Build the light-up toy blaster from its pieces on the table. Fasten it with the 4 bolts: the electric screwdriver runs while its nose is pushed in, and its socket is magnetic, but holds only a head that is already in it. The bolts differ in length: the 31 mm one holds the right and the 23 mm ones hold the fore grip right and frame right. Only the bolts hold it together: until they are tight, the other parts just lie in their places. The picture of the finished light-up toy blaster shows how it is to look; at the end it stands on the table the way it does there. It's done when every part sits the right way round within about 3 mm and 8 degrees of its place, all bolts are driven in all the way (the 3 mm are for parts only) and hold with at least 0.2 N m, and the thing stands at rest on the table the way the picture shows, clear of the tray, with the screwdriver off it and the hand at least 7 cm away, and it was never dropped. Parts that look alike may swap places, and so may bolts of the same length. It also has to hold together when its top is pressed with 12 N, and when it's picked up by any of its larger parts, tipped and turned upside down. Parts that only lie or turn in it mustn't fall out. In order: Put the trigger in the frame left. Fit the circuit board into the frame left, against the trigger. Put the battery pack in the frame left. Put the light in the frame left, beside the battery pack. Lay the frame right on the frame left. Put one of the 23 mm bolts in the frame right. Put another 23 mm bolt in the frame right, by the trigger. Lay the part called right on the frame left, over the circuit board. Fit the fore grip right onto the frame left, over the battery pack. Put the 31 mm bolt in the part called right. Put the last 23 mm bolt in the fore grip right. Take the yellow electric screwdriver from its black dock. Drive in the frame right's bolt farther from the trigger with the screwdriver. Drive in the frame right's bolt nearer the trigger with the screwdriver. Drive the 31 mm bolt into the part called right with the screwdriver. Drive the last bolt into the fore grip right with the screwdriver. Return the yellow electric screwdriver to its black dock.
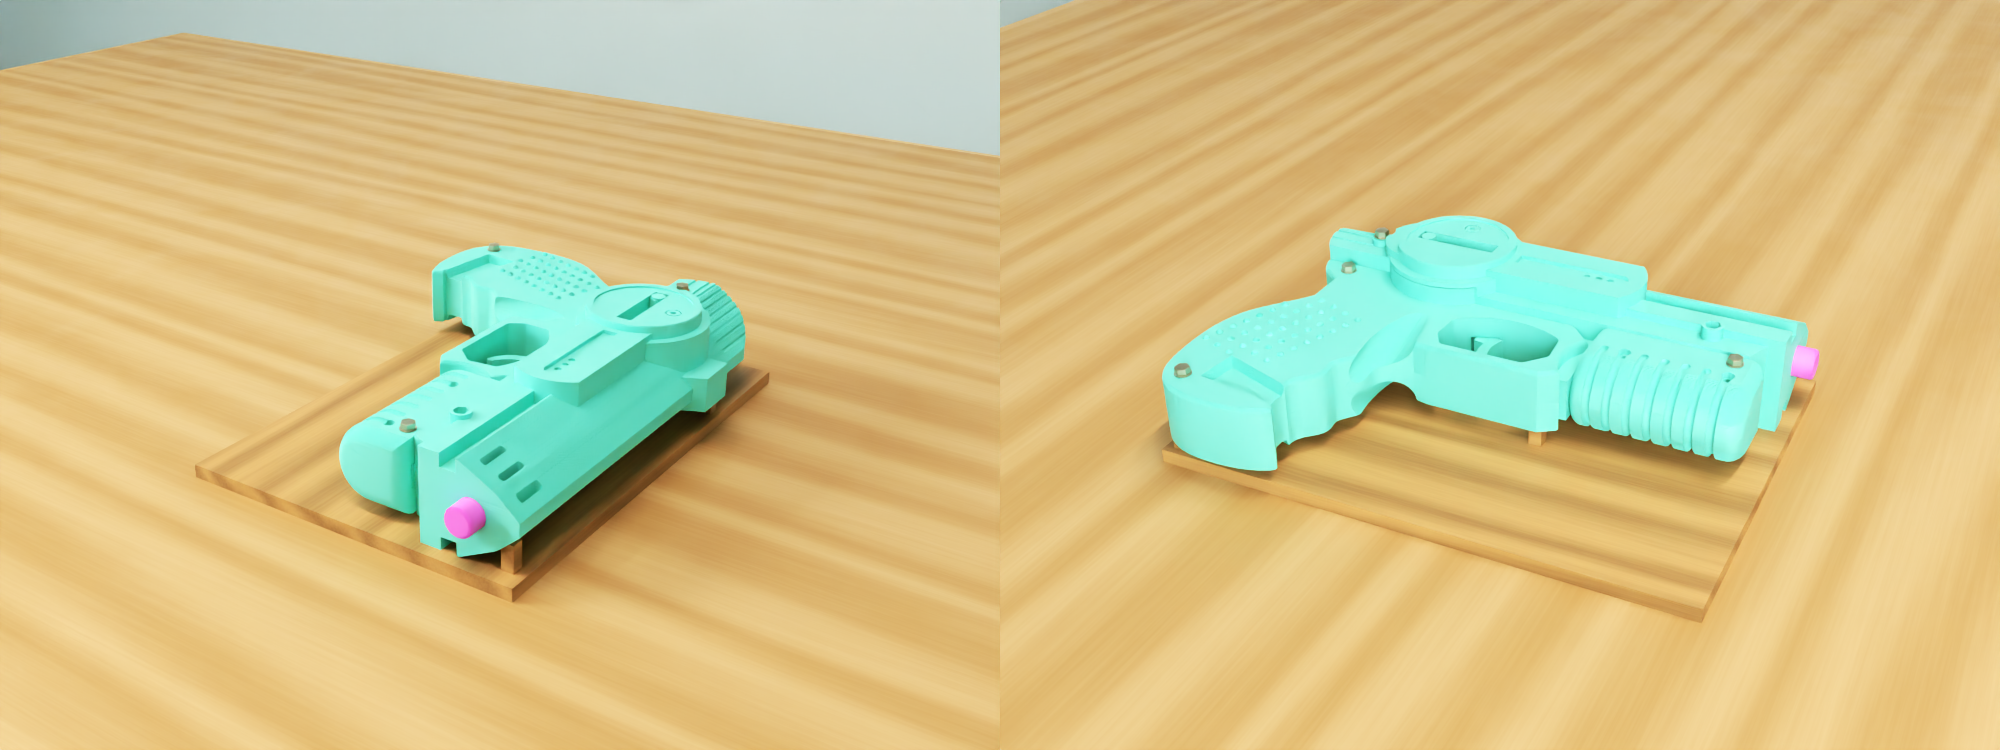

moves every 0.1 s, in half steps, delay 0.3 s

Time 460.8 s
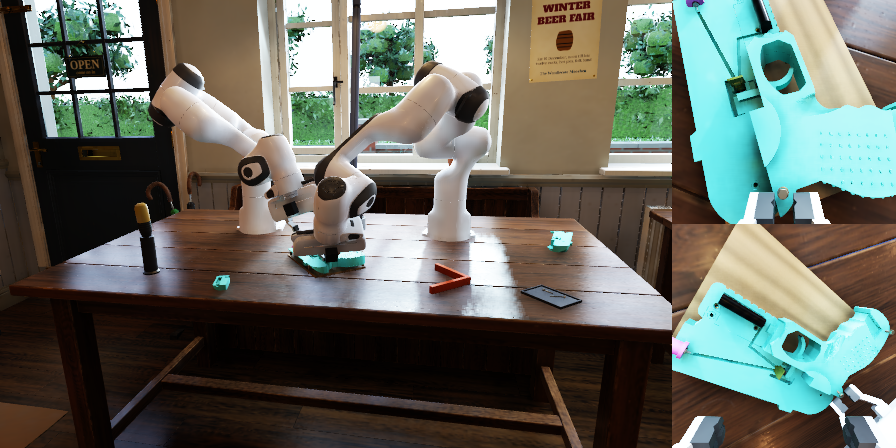C515 R476592591534594490582466453074e370492644 L492608566494581559599497513011e579495583

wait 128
L500498500
L502494499
L501486494
L501478492
L503470488
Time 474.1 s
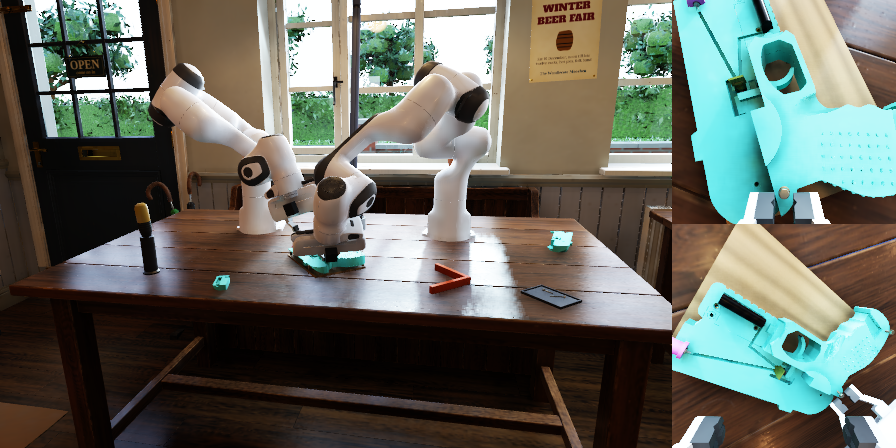C515 R476592591534594491582466453074e370492644 L492608566494581559599497513011e579495583

L509464483500498500500
L525466473499492498500
L543472467498486497500
L563484457496480495500
